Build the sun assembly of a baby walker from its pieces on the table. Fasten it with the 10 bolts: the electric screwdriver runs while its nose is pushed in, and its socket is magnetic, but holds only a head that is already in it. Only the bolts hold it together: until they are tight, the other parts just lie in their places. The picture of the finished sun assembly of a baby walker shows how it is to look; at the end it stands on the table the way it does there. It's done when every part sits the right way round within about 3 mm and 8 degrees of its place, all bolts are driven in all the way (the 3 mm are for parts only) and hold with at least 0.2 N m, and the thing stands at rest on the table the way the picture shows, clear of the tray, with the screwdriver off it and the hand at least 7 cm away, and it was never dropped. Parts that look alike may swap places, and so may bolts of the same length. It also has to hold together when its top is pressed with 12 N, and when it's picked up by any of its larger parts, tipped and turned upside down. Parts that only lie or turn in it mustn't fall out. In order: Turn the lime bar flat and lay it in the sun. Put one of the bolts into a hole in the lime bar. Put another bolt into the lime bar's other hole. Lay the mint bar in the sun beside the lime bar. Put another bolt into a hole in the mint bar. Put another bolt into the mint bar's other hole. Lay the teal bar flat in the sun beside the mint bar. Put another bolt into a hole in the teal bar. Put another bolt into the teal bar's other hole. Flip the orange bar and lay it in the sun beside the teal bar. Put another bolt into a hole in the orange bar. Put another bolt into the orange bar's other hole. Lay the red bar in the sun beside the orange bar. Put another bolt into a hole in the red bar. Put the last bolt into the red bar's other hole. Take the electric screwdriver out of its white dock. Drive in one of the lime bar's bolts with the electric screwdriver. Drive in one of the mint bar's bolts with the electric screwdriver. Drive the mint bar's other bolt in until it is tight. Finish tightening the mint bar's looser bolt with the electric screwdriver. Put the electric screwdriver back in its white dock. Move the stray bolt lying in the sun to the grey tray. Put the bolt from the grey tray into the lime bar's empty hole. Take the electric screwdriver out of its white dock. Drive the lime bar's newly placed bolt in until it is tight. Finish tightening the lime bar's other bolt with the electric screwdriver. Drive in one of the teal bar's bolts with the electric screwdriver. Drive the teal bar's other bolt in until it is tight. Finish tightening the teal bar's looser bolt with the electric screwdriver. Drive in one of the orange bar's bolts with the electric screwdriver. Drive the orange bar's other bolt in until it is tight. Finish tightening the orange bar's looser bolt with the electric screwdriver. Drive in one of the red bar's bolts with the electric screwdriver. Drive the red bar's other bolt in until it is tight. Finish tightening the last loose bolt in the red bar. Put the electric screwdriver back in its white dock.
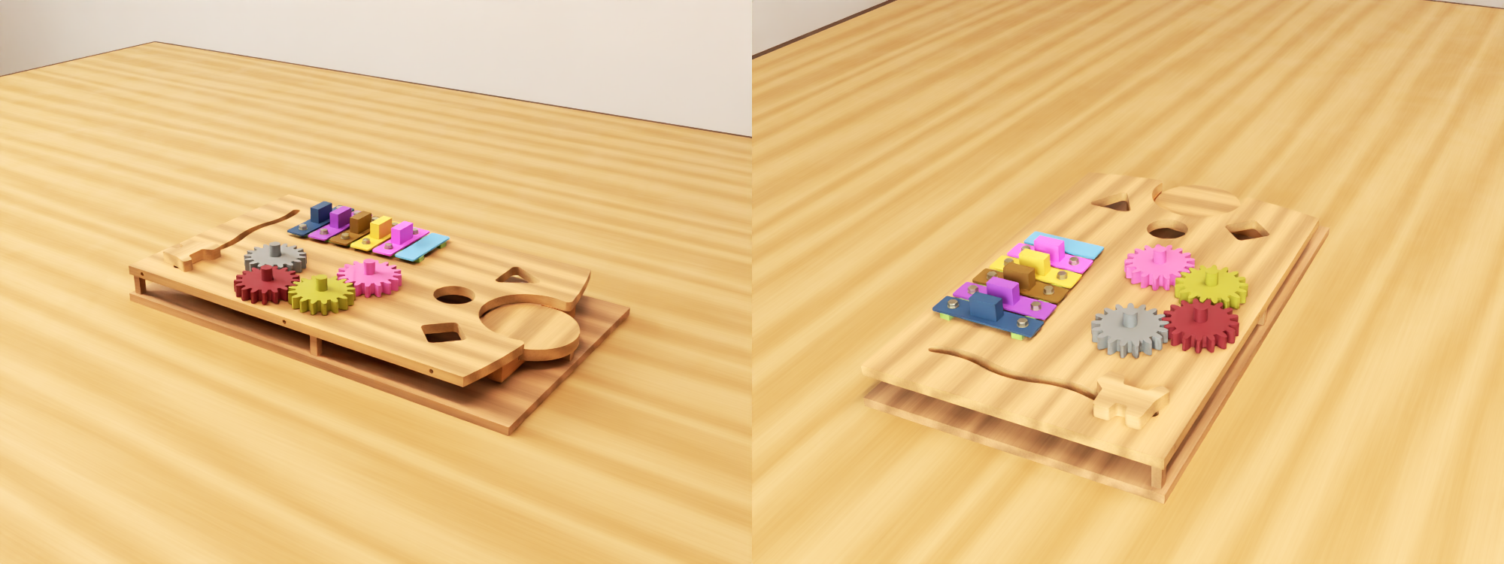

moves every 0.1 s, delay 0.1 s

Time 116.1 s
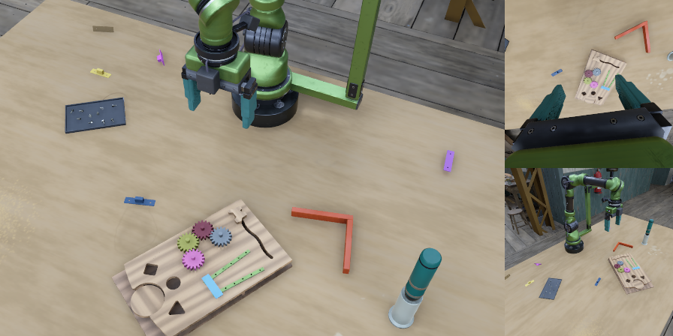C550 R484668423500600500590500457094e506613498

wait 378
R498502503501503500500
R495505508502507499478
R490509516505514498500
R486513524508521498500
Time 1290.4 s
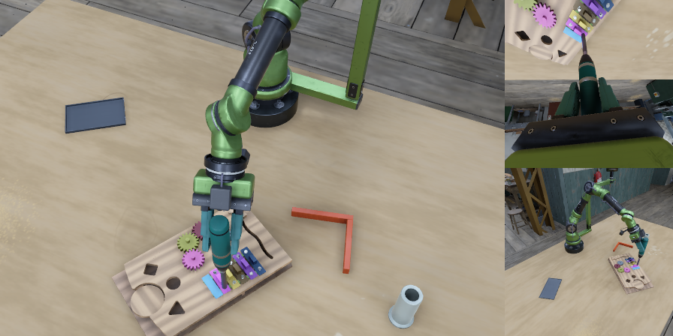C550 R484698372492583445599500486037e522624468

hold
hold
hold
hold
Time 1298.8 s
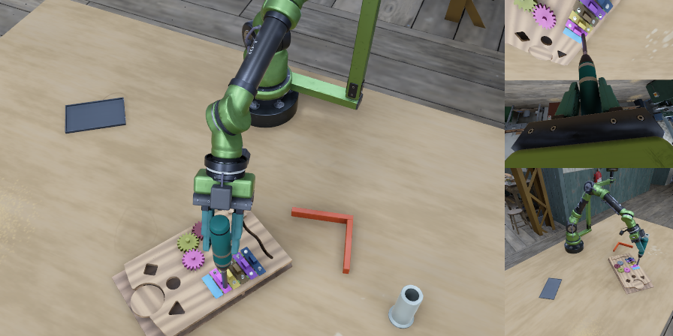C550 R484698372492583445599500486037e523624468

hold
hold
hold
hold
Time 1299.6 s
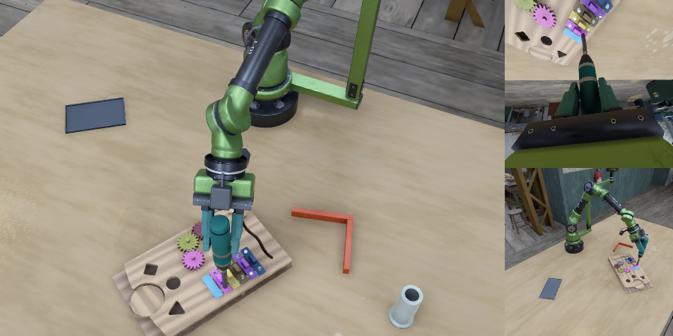C550 R484698372492583445599500486037e523624468

hold
hold
R499500499
hold
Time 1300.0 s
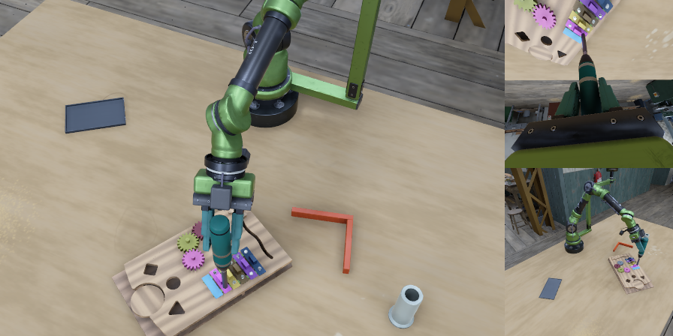C550 R484698372492583445599500486037e523624468

R500501500
R502501501
R500501502
R498501501
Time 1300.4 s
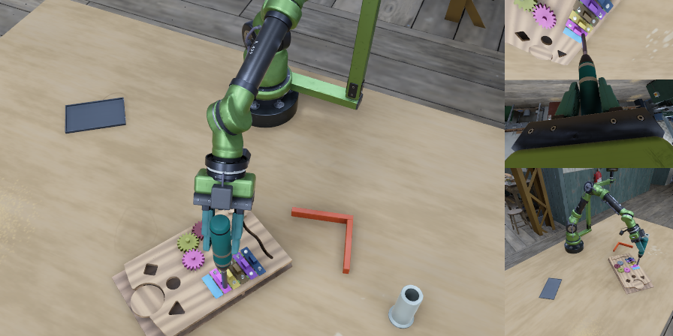C550 R484698372492583445599501486037e523624469

R498501499
R500500498
R501500500
R501500502
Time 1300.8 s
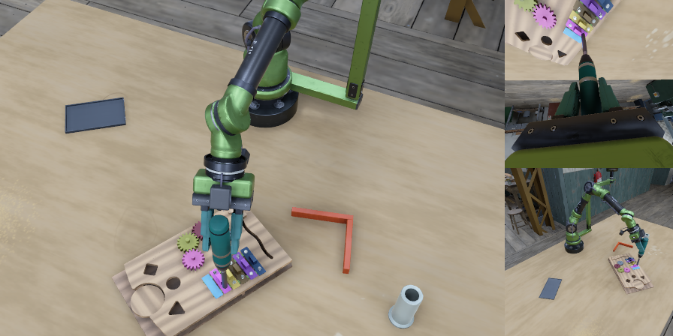C550 R484698372492583445599500486037e522624468

R499500501
R498501499
R500501498
R502500499
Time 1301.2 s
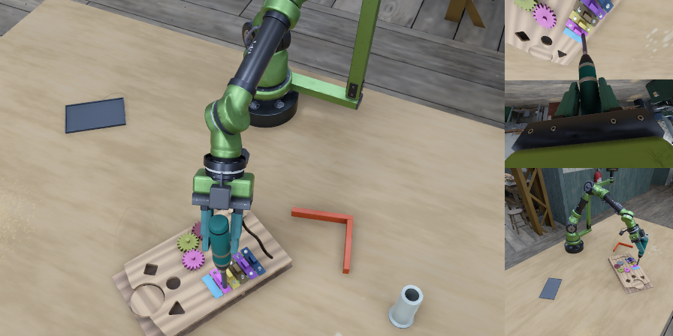C550 R483698372492583445599500486037e522624468

R501500499
R498501500
R497501500
hold
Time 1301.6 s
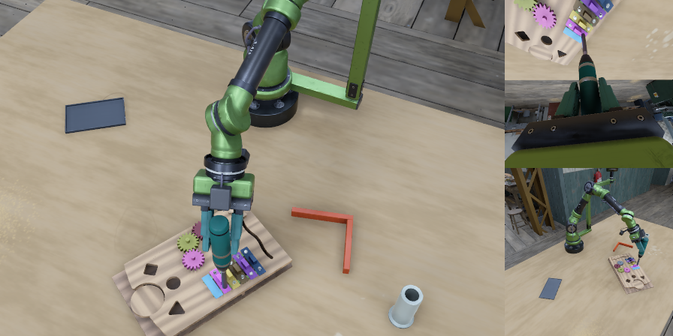C550 R483698372492583445599500486037e523624468

hold
hold
hold
hold
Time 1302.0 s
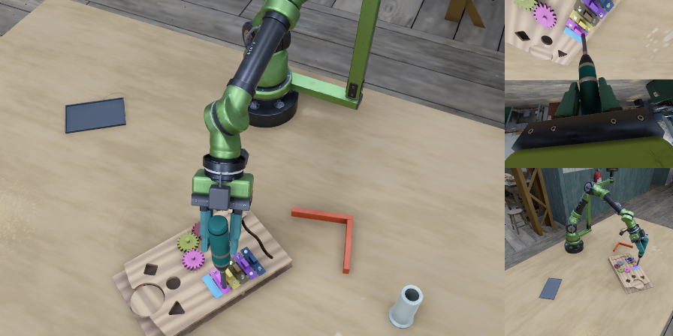C550 R483698372493583445599500486037e522624468

hold
hold
hold
hold
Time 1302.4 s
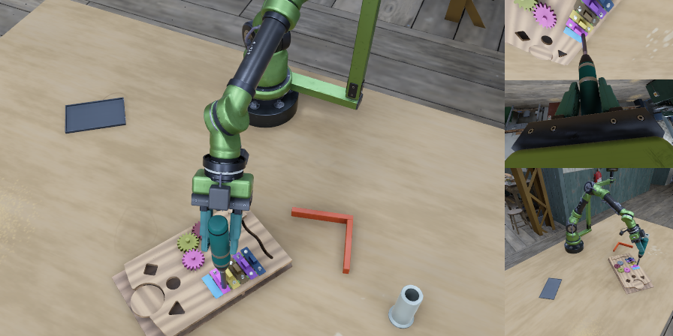C550 R483698372492583445599500486037e522624468

hold
hold
hold
hold
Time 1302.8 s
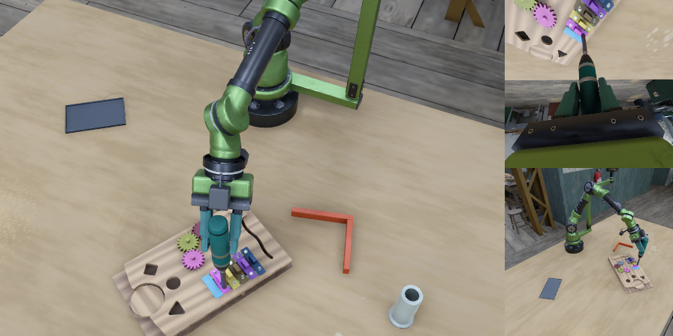C550 R483698372492583445599500486037e522624468

hold
hold
hold
hold
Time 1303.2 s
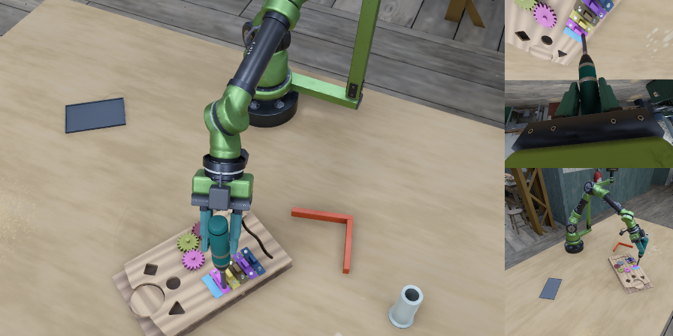C550 R483698372492583445599500486037e522624468

hold
hold
hold
hold
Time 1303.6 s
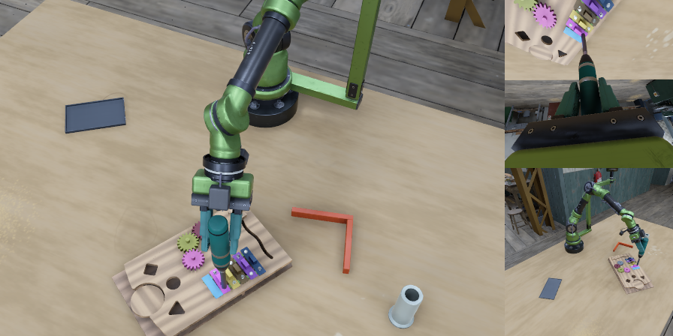C550 R483698372492583445599500486037e522624468

hold
hold
hold
hold
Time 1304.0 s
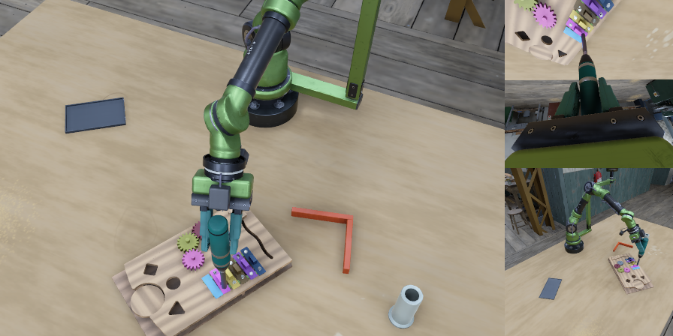C550 R483698372492583445599500486037e522624468

hold
hold
hold
hold
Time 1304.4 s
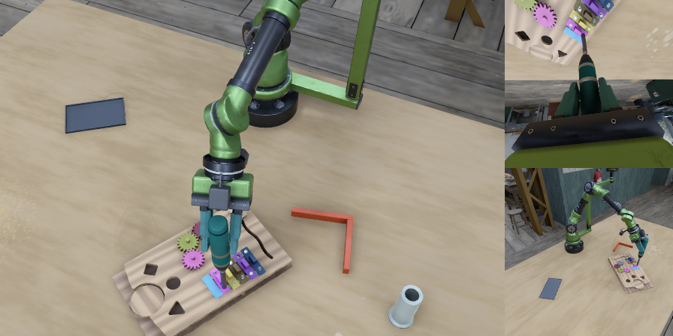C550 R483698372492583445599500486037e522624468

hold
hold
hold
hold
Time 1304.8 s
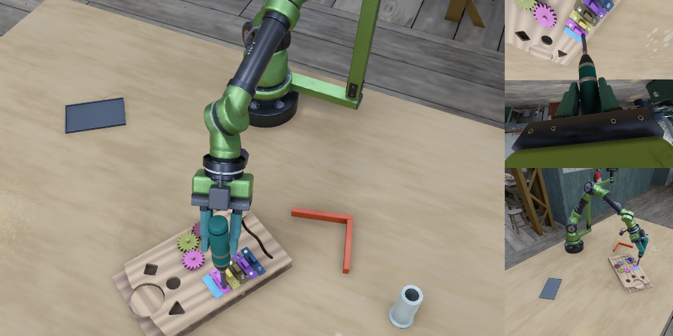C550 R483698372492583445599500486037e522624468

hold
hold
hold
hold
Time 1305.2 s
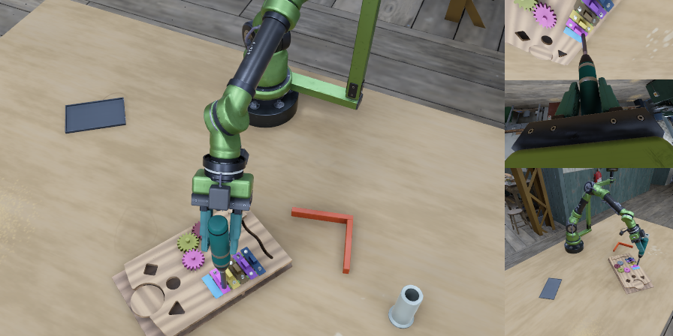C550 R483698372492583445599500486037e522624468

hold
hold
hold
hold
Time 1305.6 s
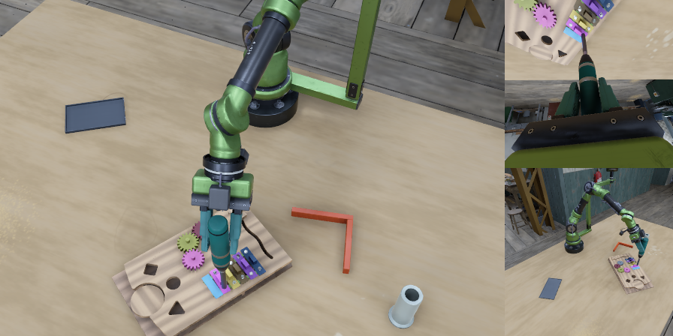C550 R483698372492583445599500486037e522624468

hold
hold
hold
R501500500
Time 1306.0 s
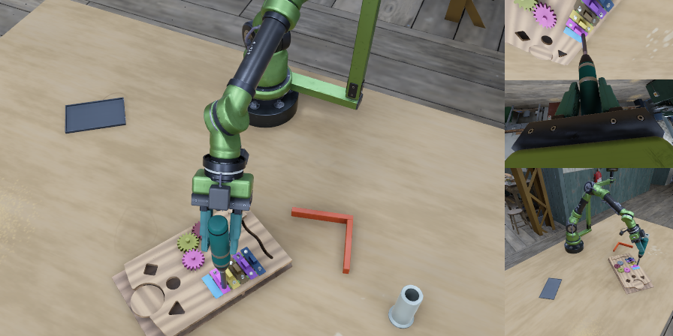C550 R483698372492583445599500486037e522624468

R503500499
R503500500
R501501503
R499501503
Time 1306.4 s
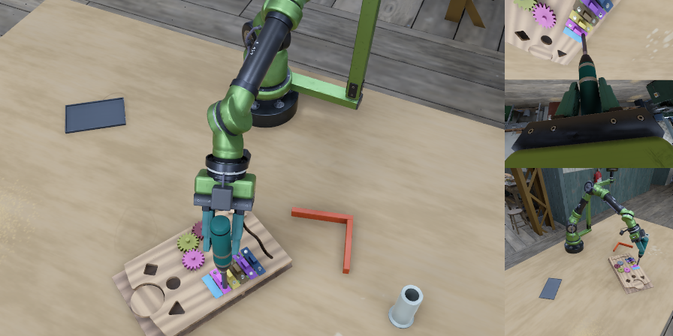C550 R484698372492583445599501486037e523624468

R499501499
hold
R502501499
R502501501
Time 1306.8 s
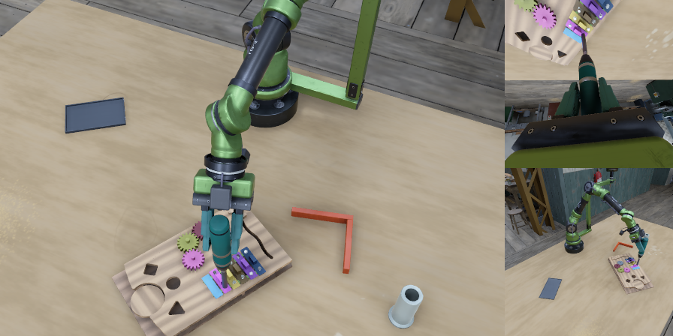C550 R484698372492583445599500486037e523624468

R500501502
R498501501500500499500
R499501498
R501501498
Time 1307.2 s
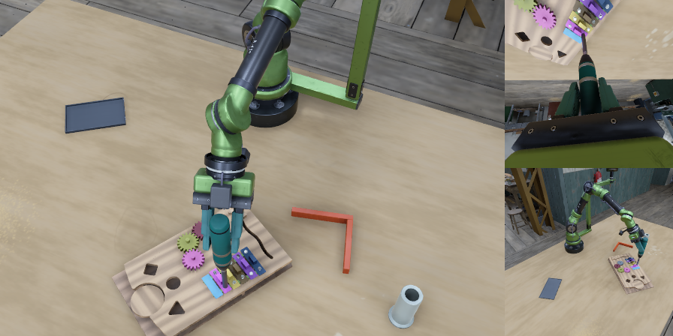C550 R484698372493583445599500486037e522623469

R502501500
R501501502
R500501501
R499501500
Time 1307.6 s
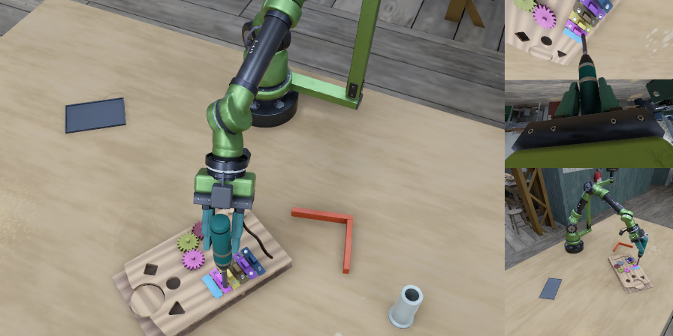C550 R484698372492583444599500486037e523623469

hold
hold
hold
hold
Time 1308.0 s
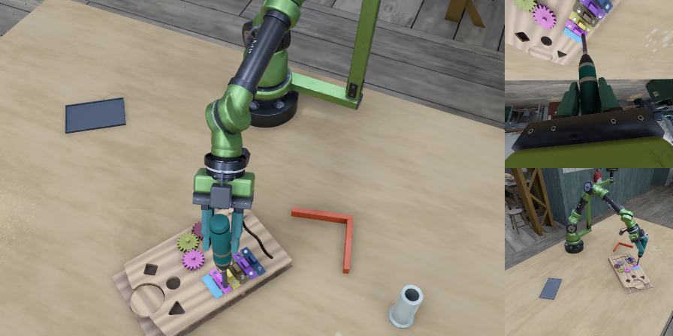C550 R484698372492583445599500486037e523623469

hold
hold
hold
hold
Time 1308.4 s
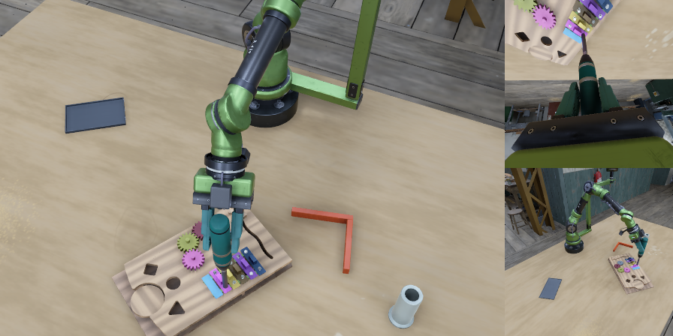C550 R484698372492583445599500486037e523623469

hold
hold
hold
hold
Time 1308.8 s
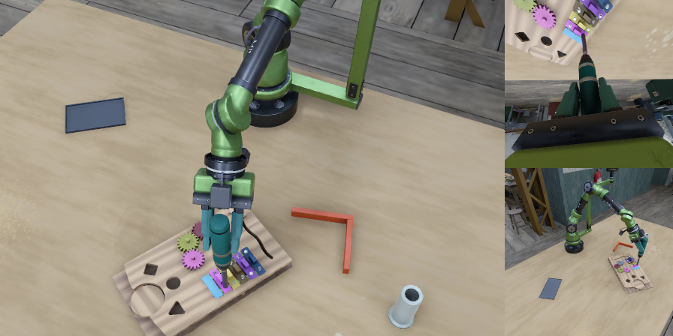C550 R484698372492583445599500486037e523623469

hold
hold
hold
hold
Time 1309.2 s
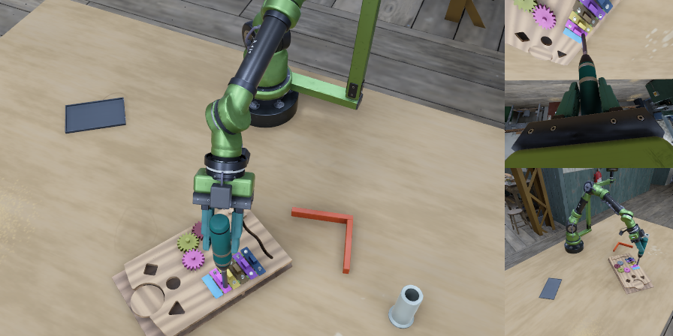C550 R484698372492583445599500486037e523623469

hold
hold
hold
hold
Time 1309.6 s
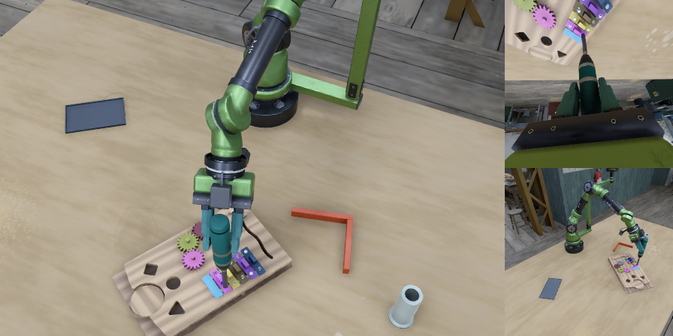C550 R484698372492583445599500486037e523623469

hold
hold
hold
hold
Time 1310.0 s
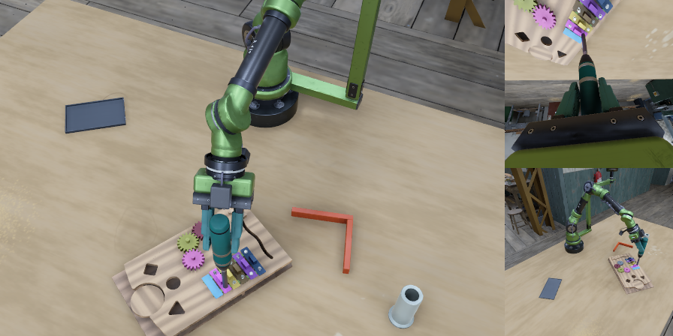C550 R484698372492583445599500486037e523623469

hold
hold
hold
hold
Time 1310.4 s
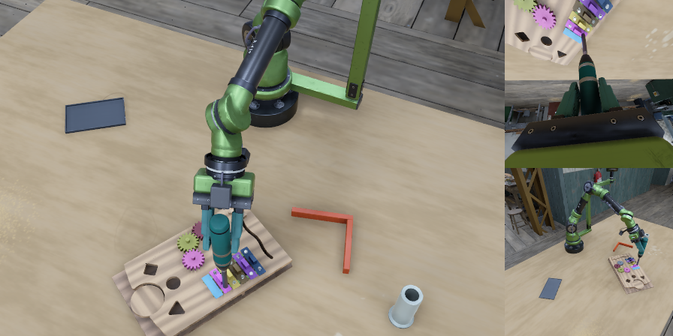C550 R484698372492583445599500486037e523623469

hold
hold
hold
hold
